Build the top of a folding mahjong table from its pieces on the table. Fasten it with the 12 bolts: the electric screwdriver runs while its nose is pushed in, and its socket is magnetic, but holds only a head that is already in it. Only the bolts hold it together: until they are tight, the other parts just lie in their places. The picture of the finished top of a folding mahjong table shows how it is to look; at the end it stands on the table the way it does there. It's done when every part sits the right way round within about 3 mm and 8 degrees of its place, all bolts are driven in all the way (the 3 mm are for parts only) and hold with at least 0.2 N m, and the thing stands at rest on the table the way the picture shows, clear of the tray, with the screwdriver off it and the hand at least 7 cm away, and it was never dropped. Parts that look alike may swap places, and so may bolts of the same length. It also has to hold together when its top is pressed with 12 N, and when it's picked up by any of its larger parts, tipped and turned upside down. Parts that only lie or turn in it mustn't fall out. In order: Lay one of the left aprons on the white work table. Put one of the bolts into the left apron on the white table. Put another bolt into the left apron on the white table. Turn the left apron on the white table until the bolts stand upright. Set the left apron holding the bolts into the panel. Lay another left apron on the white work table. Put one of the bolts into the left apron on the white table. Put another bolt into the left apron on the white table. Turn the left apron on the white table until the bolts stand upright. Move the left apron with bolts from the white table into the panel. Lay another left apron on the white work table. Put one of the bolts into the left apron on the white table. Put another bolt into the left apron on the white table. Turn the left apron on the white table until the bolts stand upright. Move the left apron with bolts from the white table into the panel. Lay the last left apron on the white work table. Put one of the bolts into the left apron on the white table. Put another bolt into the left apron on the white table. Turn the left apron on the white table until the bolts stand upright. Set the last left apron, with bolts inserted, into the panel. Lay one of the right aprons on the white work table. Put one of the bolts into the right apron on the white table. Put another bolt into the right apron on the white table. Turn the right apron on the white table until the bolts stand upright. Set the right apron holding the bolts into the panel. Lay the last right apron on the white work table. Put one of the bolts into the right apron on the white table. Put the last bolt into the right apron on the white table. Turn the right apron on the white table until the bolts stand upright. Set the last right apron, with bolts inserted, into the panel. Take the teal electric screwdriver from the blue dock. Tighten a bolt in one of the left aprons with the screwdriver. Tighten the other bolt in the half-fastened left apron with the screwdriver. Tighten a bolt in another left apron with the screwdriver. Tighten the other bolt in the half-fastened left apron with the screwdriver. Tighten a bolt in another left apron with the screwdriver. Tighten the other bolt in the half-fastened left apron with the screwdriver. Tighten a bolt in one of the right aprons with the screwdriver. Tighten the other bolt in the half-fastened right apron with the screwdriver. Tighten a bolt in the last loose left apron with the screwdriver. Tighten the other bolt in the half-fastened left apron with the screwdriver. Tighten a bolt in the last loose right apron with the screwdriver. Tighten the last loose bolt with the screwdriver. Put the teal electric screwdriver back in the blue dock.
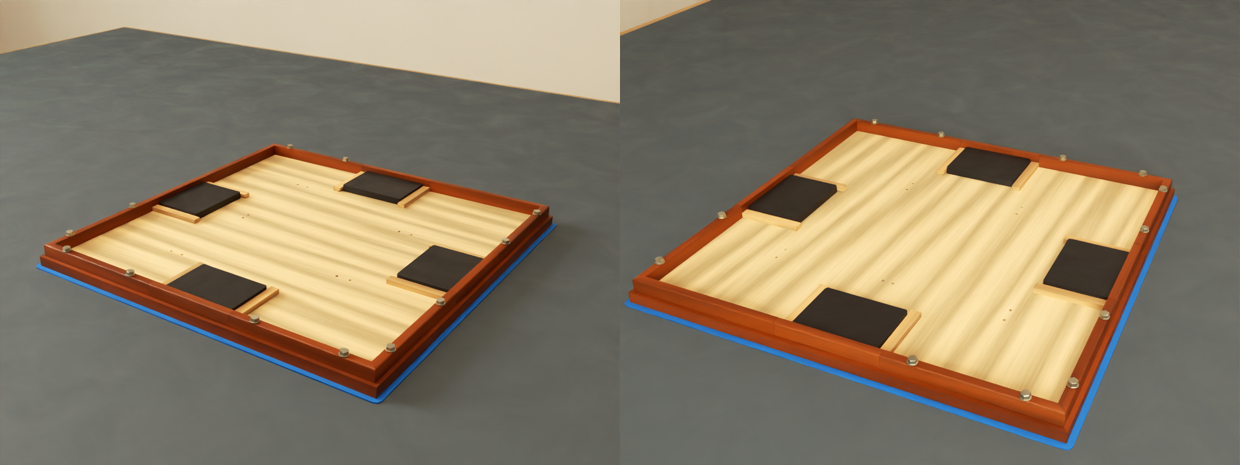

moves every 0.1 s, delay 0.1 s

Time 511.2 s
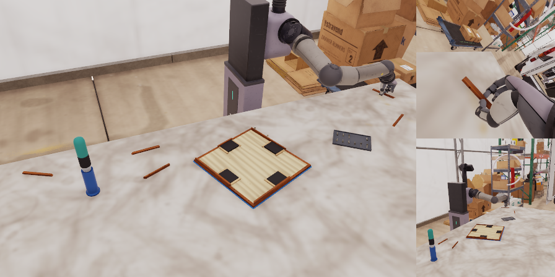C537 R708717629499600502579500561000t515530590i515549591m505538553r491536546e623667583

hold
hold
hold
hold
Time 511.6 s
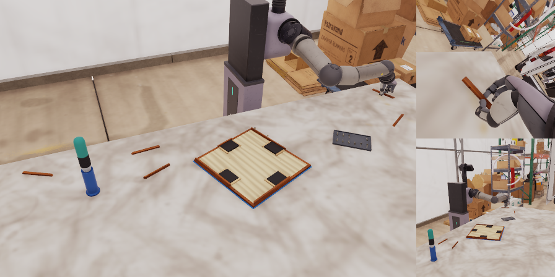C537 R708717629499600502579500561000t515530590i515549591m505538553r491536546e623667583

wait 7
R500499501500502500500
R500499502500505500500
R501499503500511500500
R502499504500516500500
